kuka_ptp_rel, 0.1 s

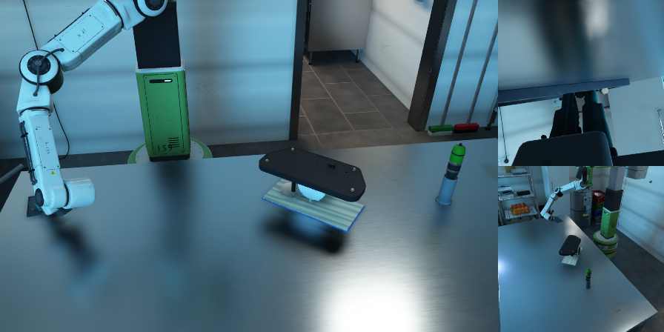R joints 57 71 -132 64 -120 97 156, 616 -342 21, -56 -64 -53, 76 -65 0, 9. Torso joints 496. Base. Camera 1736 107 844, -83 12 -55, 14 99 0

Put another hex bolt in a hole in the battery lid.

GRIP(6.2)
